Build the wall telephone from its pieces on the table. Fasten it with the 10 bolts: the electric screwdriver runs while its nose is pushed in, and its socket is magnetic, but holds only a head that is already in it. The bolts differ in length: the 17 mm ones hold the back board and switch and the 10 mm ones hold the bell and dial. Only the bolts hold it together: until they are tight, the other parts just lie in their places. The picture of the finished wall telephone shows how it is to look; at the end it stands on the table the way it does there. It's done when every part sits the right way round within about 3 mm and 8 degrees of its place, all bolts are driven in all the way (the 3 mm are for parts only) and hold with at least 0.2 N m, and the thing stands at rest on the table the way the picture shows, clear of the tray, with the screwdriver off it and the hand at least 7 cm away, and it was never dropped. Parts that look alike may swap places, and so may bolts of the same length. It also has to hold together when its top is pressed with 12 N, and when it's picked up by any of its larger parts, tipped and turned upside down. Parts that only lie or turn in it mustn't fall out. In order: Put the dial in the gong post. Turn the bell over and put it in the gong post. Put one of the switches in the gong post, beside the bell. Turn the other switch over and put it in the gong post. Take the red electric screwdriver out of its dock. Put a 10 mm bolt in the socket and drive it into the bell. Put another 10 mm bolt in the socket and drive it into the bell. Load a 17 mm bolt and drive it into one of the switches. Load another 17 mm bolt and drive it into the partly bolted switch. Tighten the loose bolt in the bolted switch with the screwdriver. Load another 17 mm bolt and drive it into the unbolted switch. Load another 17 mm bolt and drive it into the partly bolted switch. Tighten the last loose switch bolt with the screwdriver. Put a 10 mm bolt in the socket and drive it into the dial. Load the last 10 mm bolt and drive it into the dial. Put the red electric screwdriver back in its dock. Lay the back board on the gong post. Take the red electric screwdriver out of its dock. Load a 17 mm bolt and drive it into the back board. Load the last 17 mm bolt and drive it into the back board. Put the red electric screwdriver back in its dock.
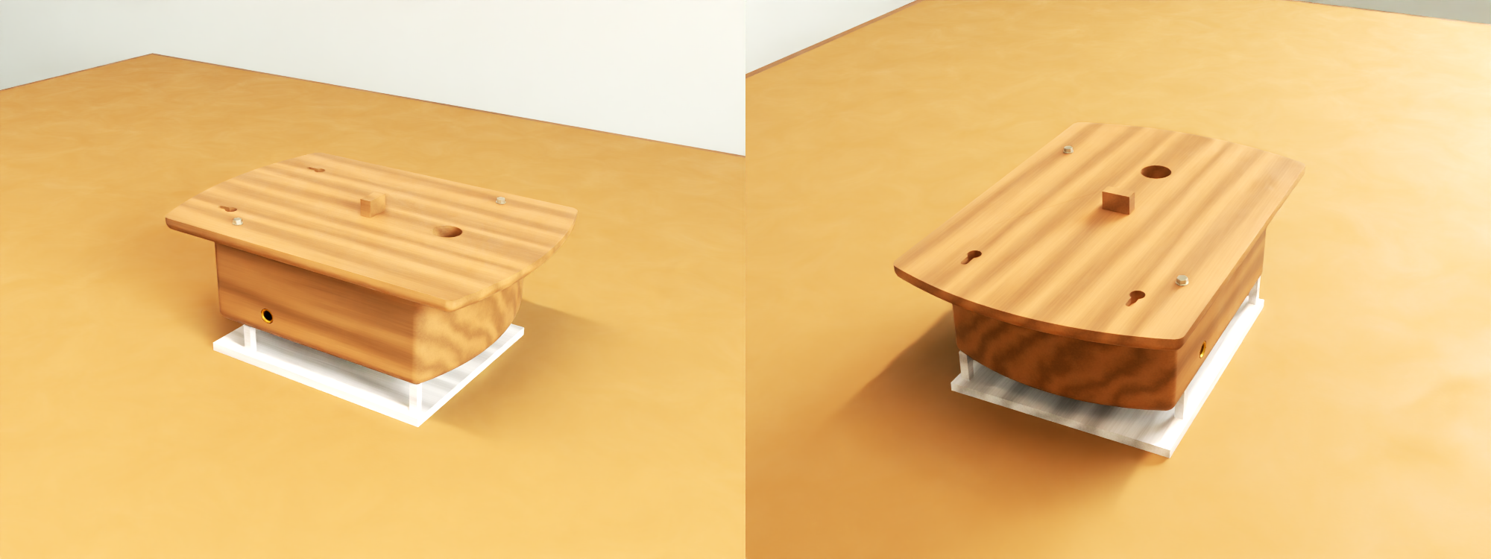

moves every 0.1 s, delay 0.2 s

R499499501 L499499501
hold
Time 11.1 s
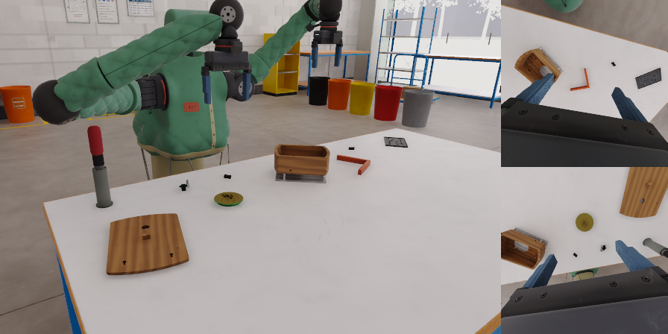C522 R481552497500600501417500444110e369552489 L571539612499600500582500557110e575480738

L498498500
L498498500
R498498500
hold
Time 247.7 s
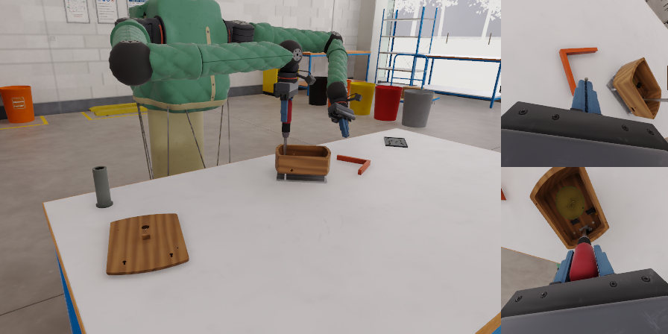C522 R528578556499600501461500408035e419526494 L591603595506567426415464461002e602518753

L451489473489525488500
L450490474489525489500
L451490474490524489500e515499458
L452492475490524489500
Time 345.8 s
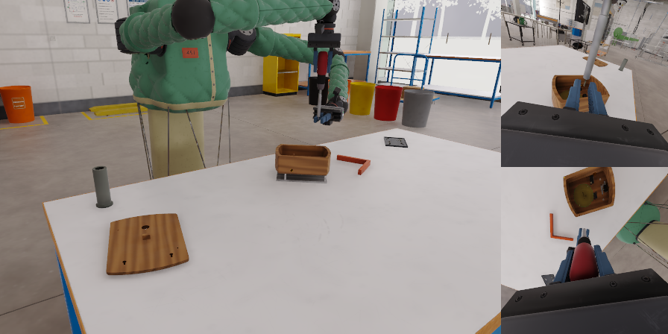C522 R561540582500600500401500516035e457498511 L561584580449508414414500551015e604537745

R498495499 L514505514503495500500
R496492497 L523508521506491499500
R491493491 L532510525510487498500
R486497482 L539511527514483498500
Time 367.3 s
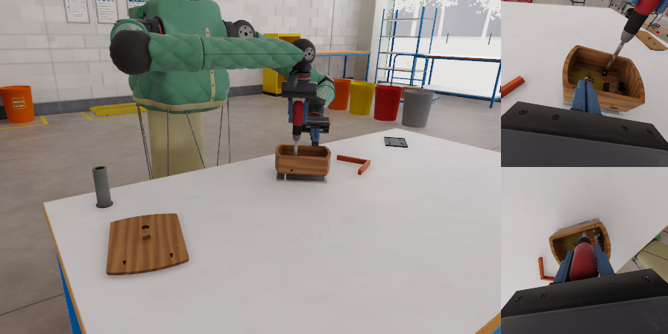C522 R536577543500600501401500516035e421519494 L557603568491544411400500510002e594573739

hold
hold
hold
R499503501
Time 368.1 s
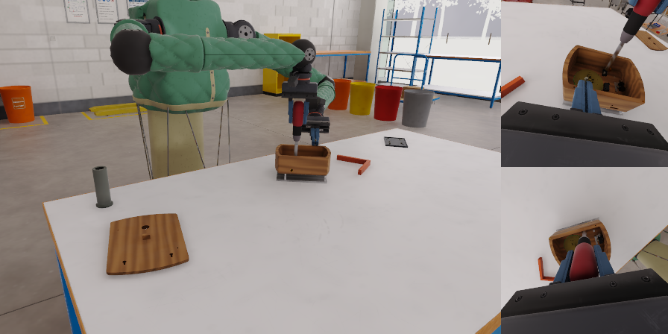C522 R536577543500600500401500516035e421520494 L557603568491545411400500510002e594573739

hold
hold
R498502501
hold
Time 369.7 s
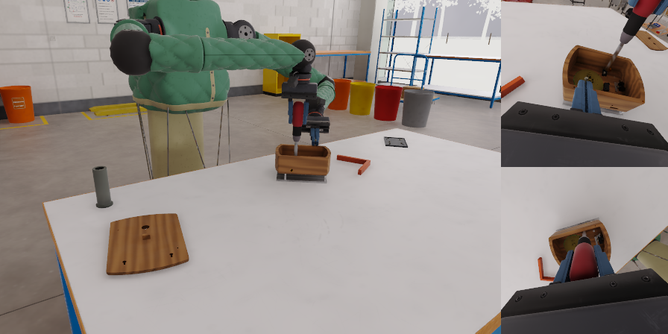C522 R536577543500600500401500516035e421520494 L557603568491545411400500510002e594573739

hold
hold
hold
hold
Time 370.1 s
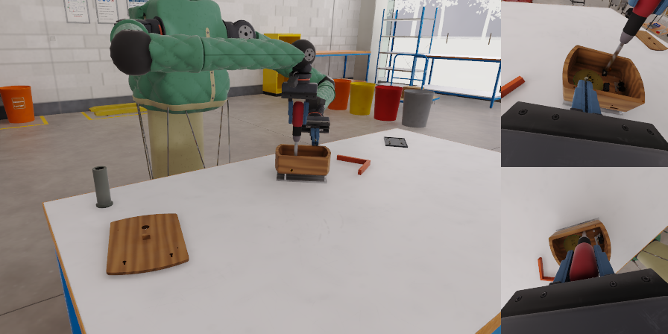C522 R536577543500600500401500516035e421520494 L557603568491545411400500510002e594573739

R498501501
R498499501
R498497501
R498494501500500499500
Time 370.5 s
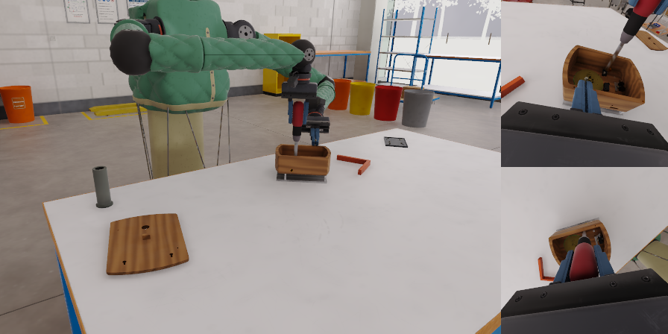C522 R536577543500600500401500516035e421520494 L557603568491545411400500510002e594573739

R496490501501500497500
R492487502502500493500
R486490502503500489500 L499501500
R480497502503500485500
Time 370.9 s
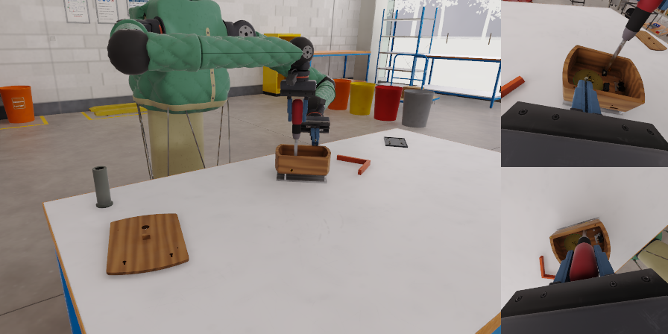C522 R536575543503600501401503516035e419519493 L557603568491545411400500510002e594573739

R477502501504500483500
R480503501504500485500
R485503502503500489500
R492502502501500493500
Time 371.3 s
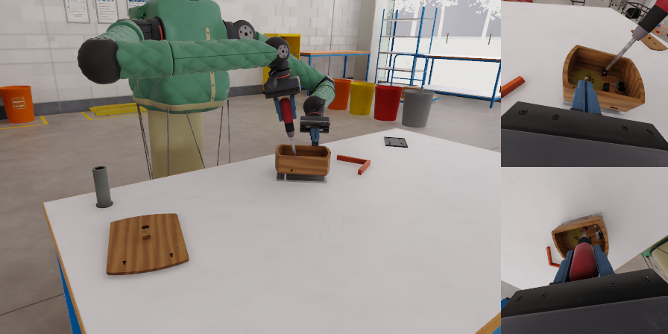C522 R527575544526596507404524517035e402525490 L557603568491545411400500510002e594573739

R496501501
R498500500500500499500
R498499500
hold
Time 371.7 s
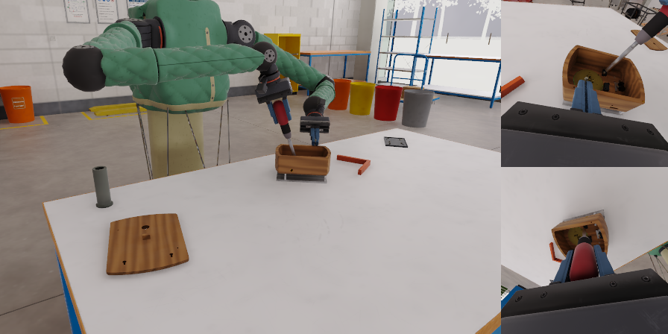C522 R525576544534594508407532518035e392530489 L557603568491545411400500510002e594572739

hold
hold
hold
hold
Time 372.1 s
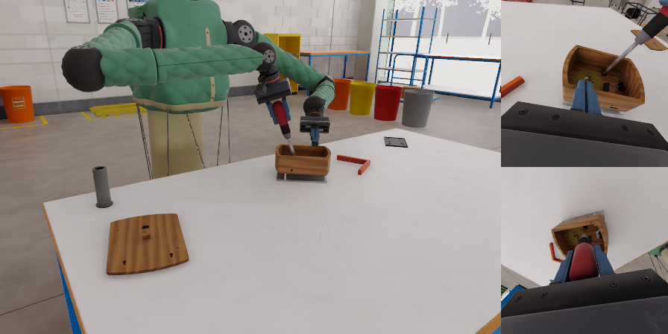C522 R524576544534594508407532518035e391530489 L557603568491545411400500510002e594572739

hold
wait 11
R499499500
R499501500
R500502501
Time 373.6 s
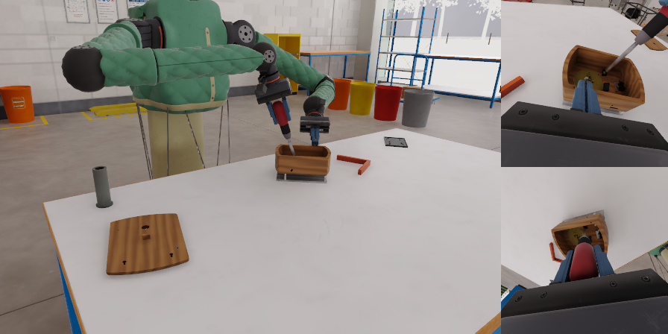C522 R524577544534594508407532518035e391530489 L557603568491545411400500510002e594572739

R500501501
R500500500
R500499500
R501499501
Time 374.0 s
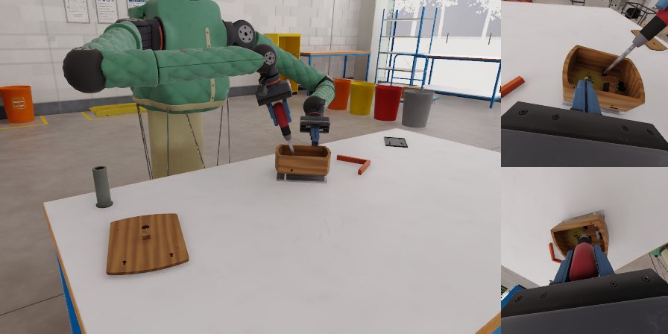C522 R525578544534594508407532518035e392531489 L557603568491545411400500510002e594572739

R502498501500500501500
R503498501500500502500
R506497502499500504500
R510497503498500507500
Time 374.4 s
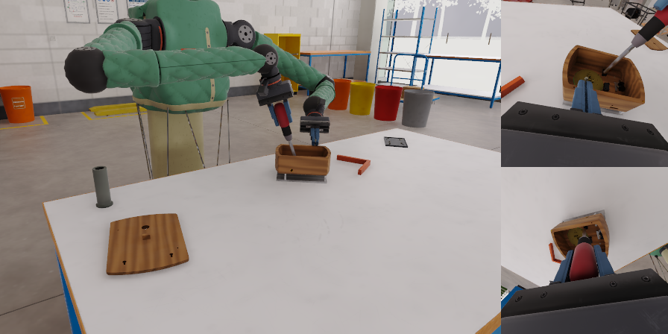C522 R526578544533594508407531518035e393530489 L557603568491545411400500510002e594572739

R512497504498500508500
R512497504498500508500
R512498503498500509500
R512498503498500509500
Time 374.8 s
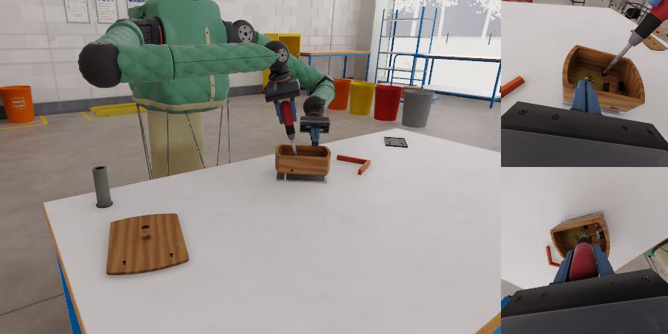C522 R530577545523597506404522517035e403527490 L557603568491545411400500510002e594572739

R512499503498500509500
R511499503498500509500e532491508
R509498503498500507500
R505499502499500504500
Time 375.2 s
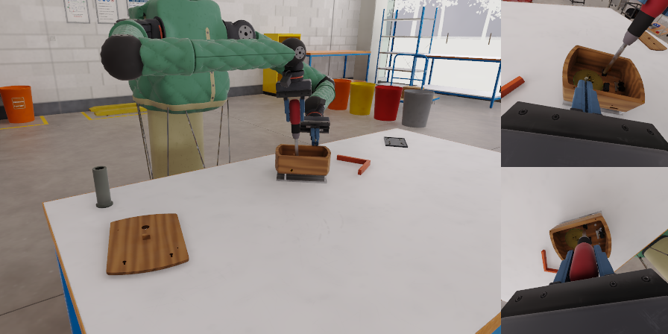C522 R536576546508600503402508517035e417522493 L557603568491544411400500510002e594573739

hold
R499499501500500500500
R499499501
hold
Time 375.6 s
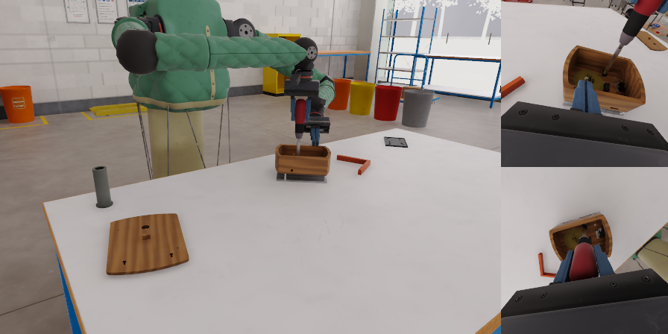C522 R539576547501600501401500516035e424519495 L558603568491544411400500510002e593572739

hold
hold
hold
R499500500
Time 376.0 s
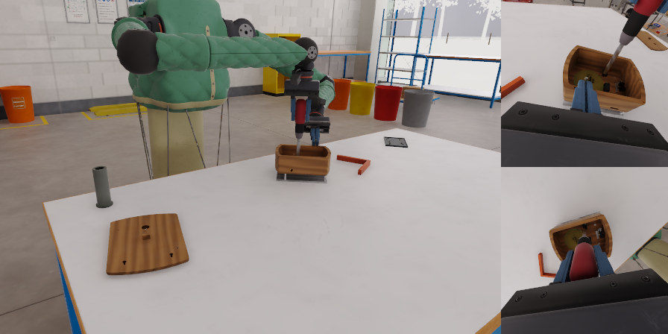C522 R539576547500600501401500516035e425519495 L558603568491544411400500509002e593572739

R499501500
R499502500
R499503501
hold
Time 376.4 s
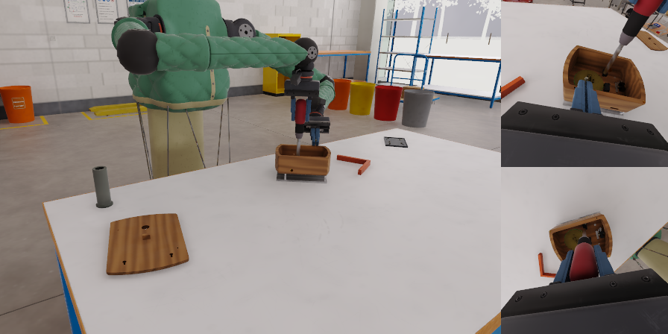C522 R539576547500600501401500516035e425519495 L558603568492544411400500509002e593572739

R498502500
R498502500
hold
hold
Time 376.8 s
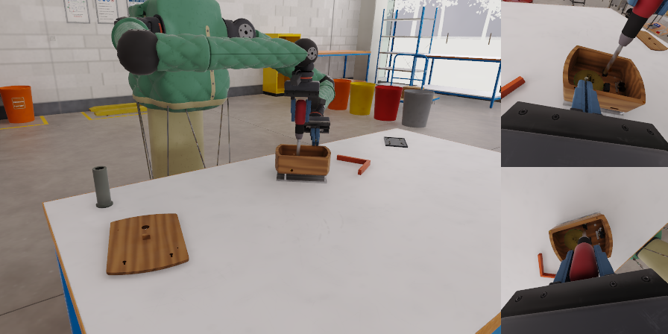C522 R539577547500600501401500516035e425520495 L558603568492544411400500509002e593572739

R499502500
hold
hold
hold
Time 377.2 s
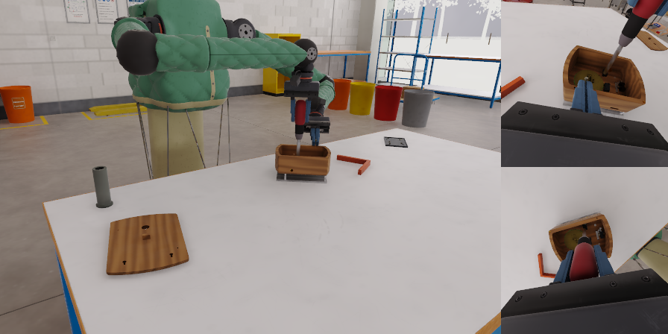C522 R539577547500600501401500516035e424520495 L558603568492544411400500509002e593572739

hold
hold
hold
hold
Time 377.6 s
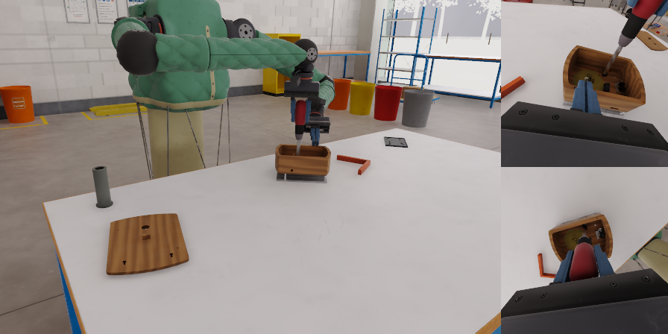C522 R539577547500600501401500516035e424520495 L558603568492544411400500509002e593572739

hold
R499502501
hold
R499502500
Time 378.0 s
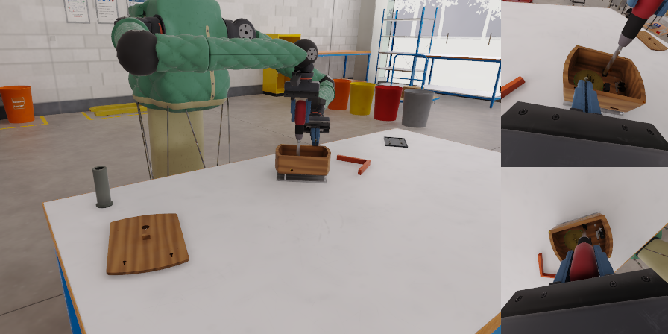C522 R539577547500600501401500516035e424520495 L558603568492544411400500509002e593572739

hold
hold
hold
hold
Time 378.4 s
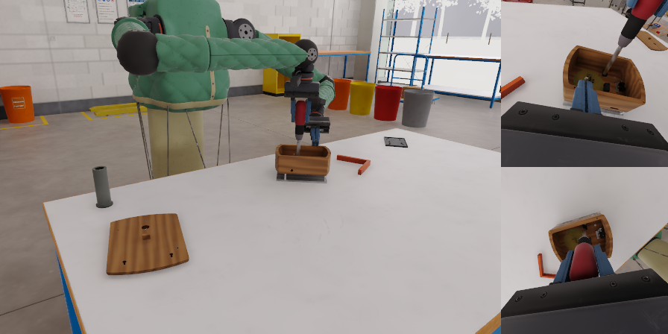C522 R539577547500600501401500516035e425520495 L558603568492544411400500509002e593572739

hold
hold
R498502501
hold
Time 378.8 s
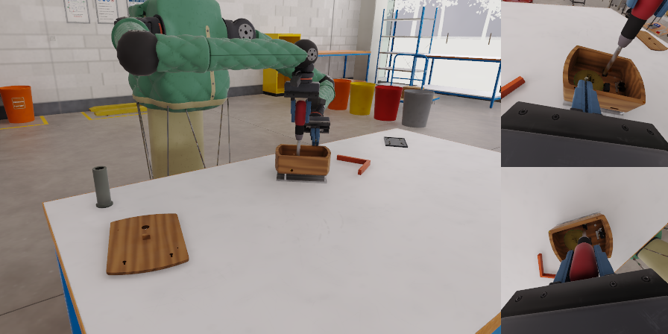C522 R539577547500600501401500516035e425520495 L558603568492544411400500509002e593572739

hold
R499502500
hold
hold
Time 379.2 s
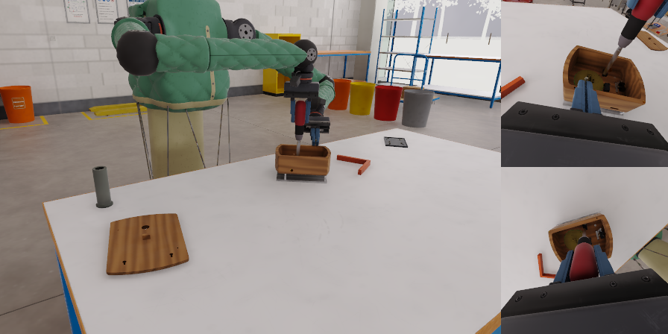C522 R539577547501600500401500516035e424520495 L558603568492544411400500509002e593572739

hold
hold
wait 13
R499499500
R499495501
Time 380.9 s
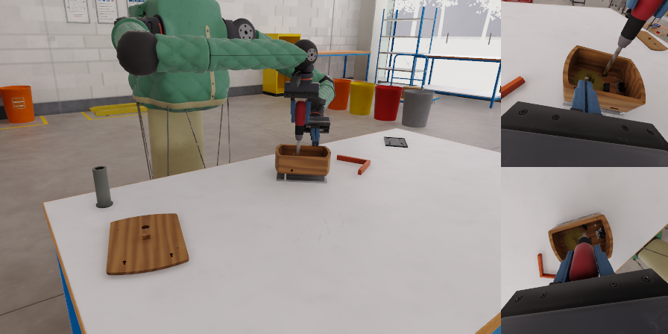C522 R539578547500600501401500516035e425520495 L558603568492544411400500509002e593572739

R498487501
R498475501
R498462500
R499456500
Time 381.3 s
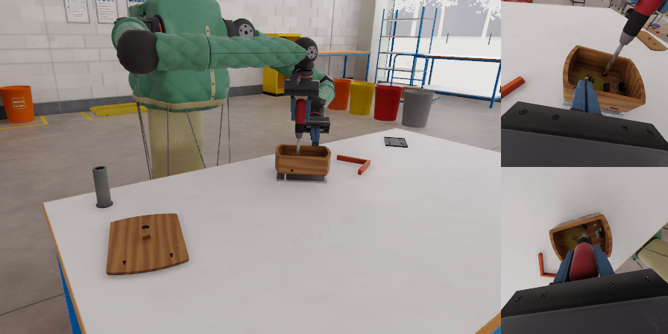C522 R539574547501600501401500516035e424519495 L558603568491544411400500510002e593572739

R499454500 L499499501
R499454500 L499495502500501499500
R499455501 L499489504498503498500
R500456503 L500483506493507496500e513471503
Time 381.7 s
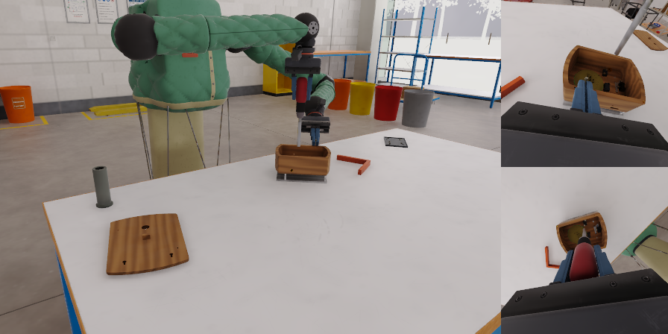C522 R539556547501600501401501516035e424510495 L558603568491545411400500510002e593572739

R502462506 L502482507489511493500e517458504
R506472511 L504484509487513492500e517454504
R508483515 L503487511486514492500
R510488518 L503489511486514492500
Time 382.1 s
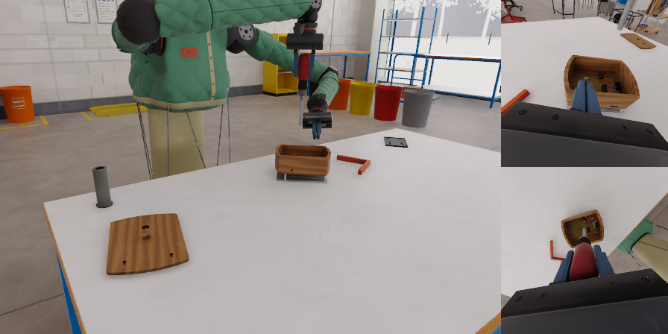C522 R540539549501600501401501516035e426501496 L559596571484535408403510521002e598560742

R512492520 L503490510488512492500
R512496521 L501491510489511493500e509473495
R512497523 L501491510489511493500
R516497529 L500490510489512493500e503491499
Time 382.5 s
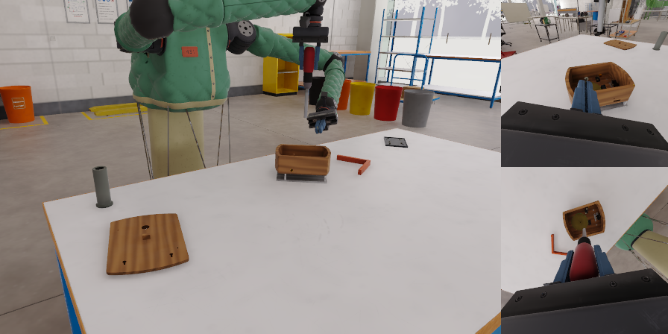C522 R545535557500600501401500516035e433497499 L561592575469520407411527536002e603543744

R522498537 L500487510489511493500
R523500540500501500500 L500488508492508495500
R521502538 L501489504496505497500
R515505526 L499493501
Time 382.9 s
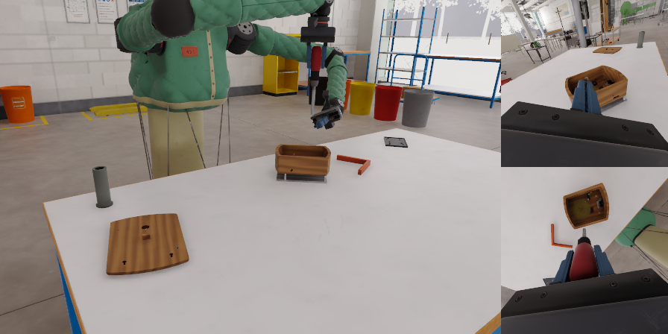C522 R554535571500600501401500517035e445496504 L561588580455510411421543544002e604537745

R509507517
R504506508
R500504502
R499502501 L499498500
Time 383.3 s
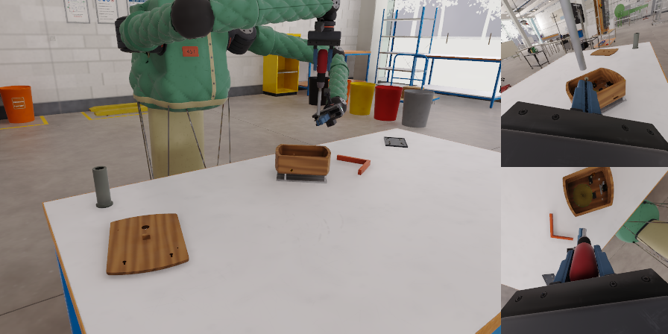C522 R561539582500600501402500517035e456497511 L562586580453509412423545546002e604535745

hold
hold
hold
hold
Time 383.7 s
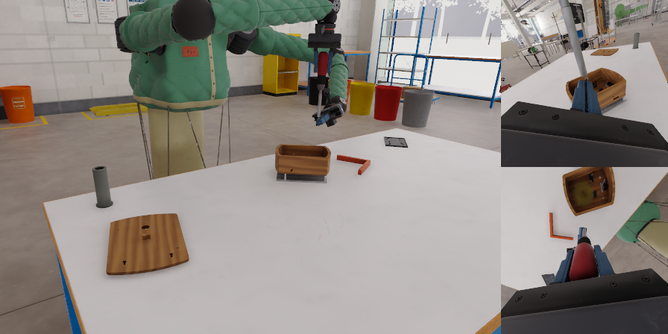C522 R561540582500600501402500517035e457498511 L562586580453509412423545546002e604535745

hold
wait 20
L499497500
L499496500499500501500
L498495501
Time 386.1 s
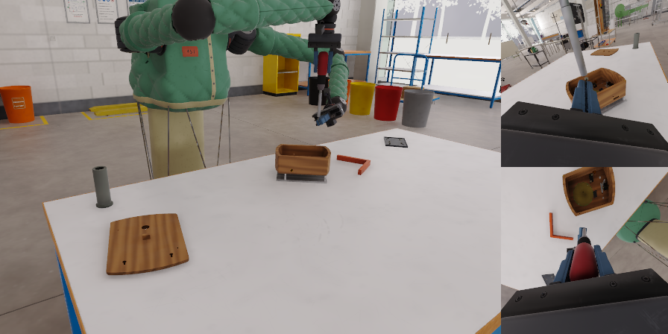C522 R561540582500600501402500517035e457498511 L562586580453509412423545546002e604535745

L498495501
L499495500
L500495499
L501496499
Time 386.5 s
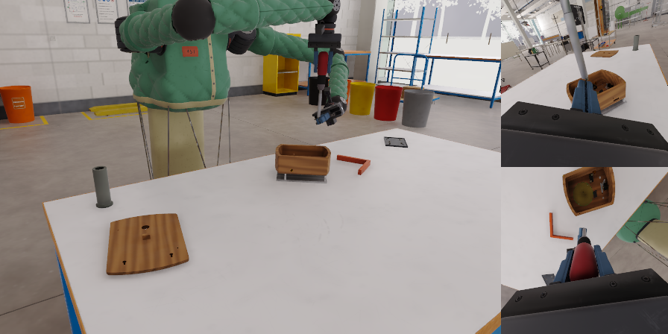C522 R561540582500600501402500517035e457498511 L562584580453508412423544545002e604535745

R498498500 L500497500502500503500
L499498500504500507500
L497498501506500511500
L496498502509500515500
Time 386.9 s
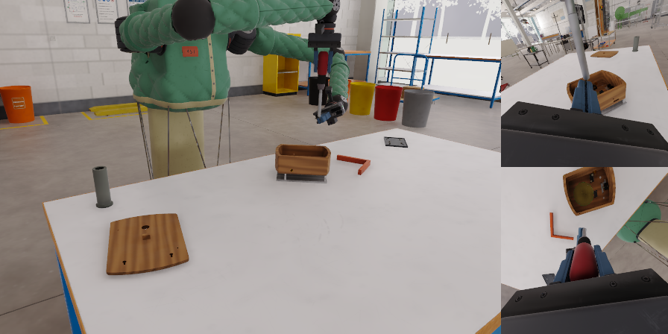C522 R561540582501600501402501517035e457498511 L563584580453508412421541547002e604534745

L496498502511500517500
L496498502510500517500
R498499501500491500500 L496498502508500514500
R498498500500479500500 L497498502506500511500
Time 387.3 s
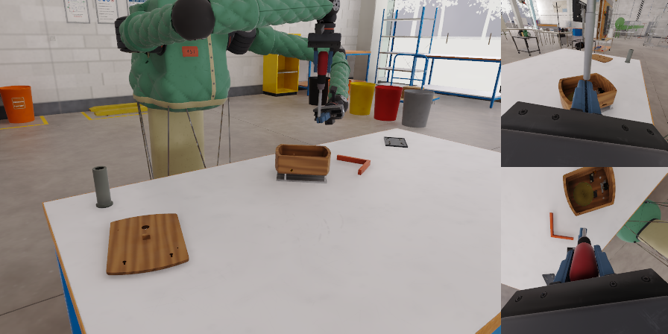C522 R561540582501600501402501517035e457498511 L562584580450509414415515550002e605533744

R498498500500469500500 L497498501504500506500
R498498500500464500500
R498498500500461500500 L498498501500500500500
R498498500500461500500 L499498501
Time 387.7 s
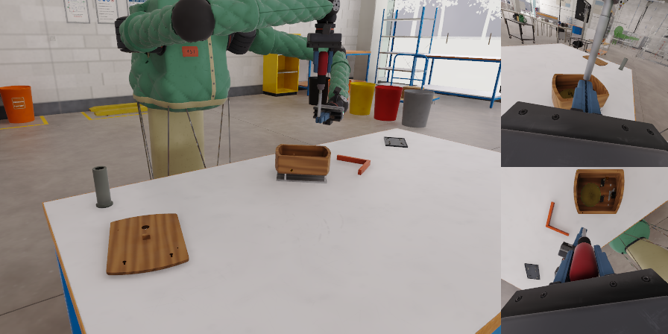C522 R561540582500600501402500481035e457499511 L561584581449510414414499551001e605532744

R498498500500460499500
R498498500499461499500
R498498500499464500500
R498498500500468500500
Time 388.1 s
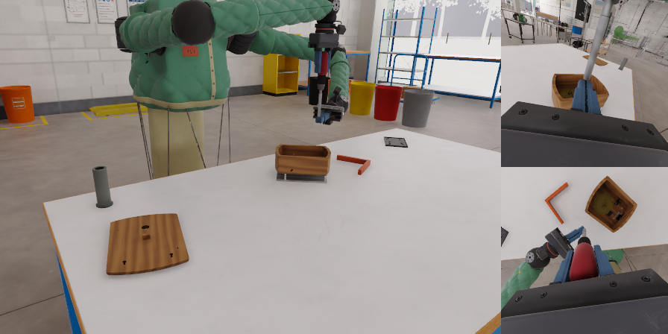C522 R560540581500600502429501429035e457501511 L561584581449509414414499551002e605532744

R498498500500481500500
R498498501500499500500
R498498501500506500500
hold
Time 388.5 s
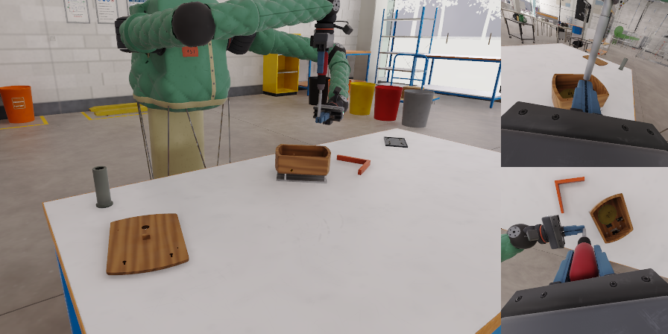C522 R560540580499600501459501409035e457502511 L561584581449509414414499551002e605532744

hold
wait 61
L498499500500500500514
L498499500500500500513
L499498500
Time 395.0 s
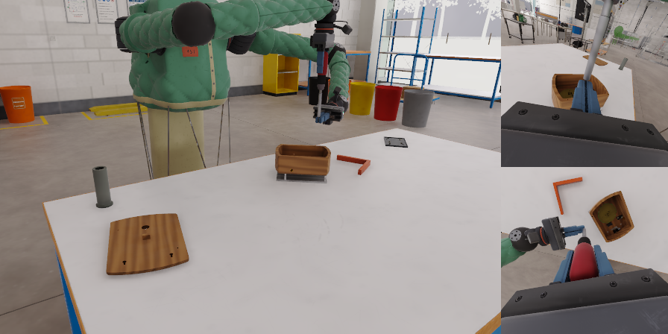C522 R560540581499600501455501411035e457502511 L561584581449509414414499551002e605532744

hold
R499497500
hold
hold
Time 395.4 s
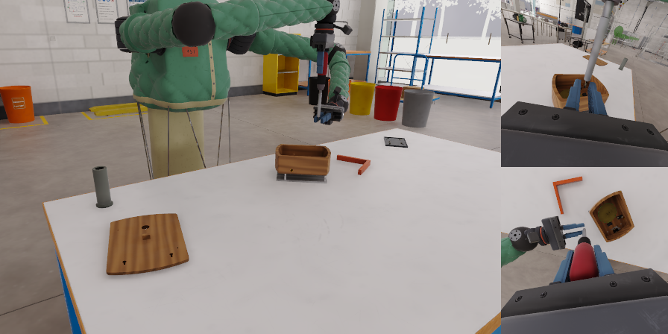C522 R560540581499600501455501411035e457502511 L561584581449509414414499551015e605532744

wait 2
L500500503
L502501507500500501500
R498496500 L507502511502500503500
R497493499 L512504514505499505500
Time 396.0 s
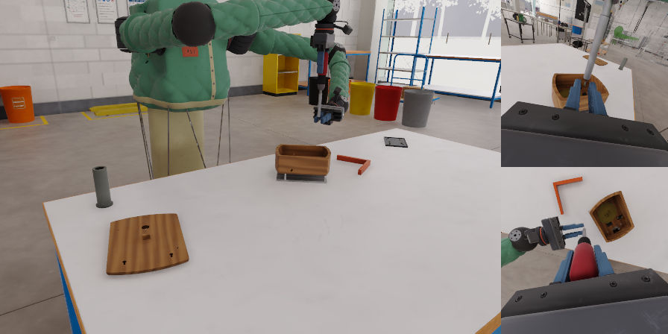C522 R560540581499600501455501411035e457502511 L561584582449509414414499551015e605532744

R492495494 L517506516508499508500
R487499489 L520506516511499511500
R481506481 L521505514513499513500
R475513474 L522506514515498514500
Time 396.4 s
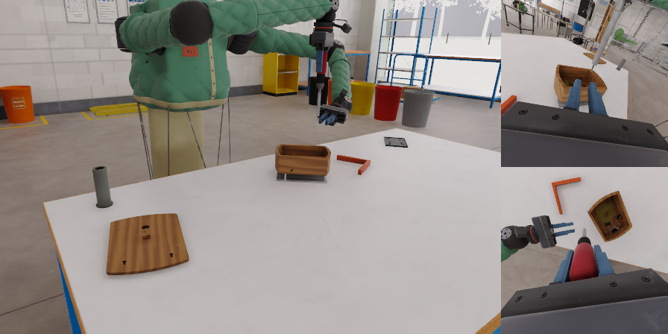C522 R559539579499600501455501411035e456502510 L568587588449512415414485549015e604528748

R471520470 L522506514516497514500
R470523469 L522505515516497514500
R473523474 L522505515517497514500
R479522481 L522505514517496514500
